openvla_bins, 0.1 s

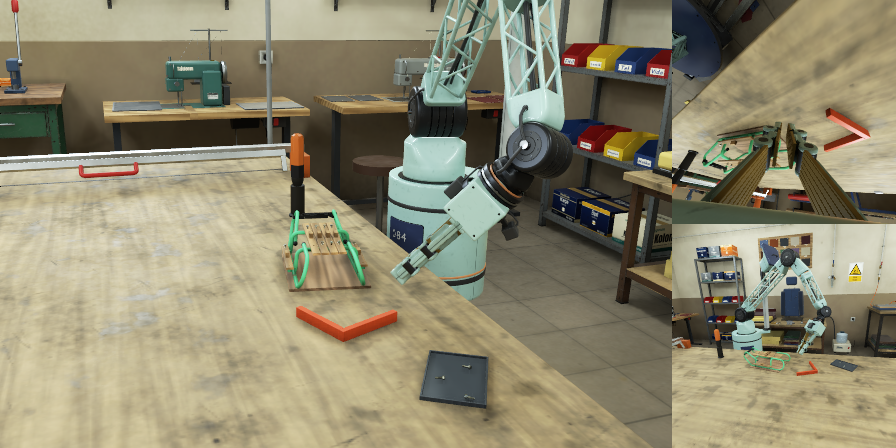R 134 87 1327, -61 62 49, -40 29 -87, 11. Base. Camera 547, 1 -95 -30

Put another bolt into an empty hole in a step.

131 134 112 125 130 120 16 128 128 128
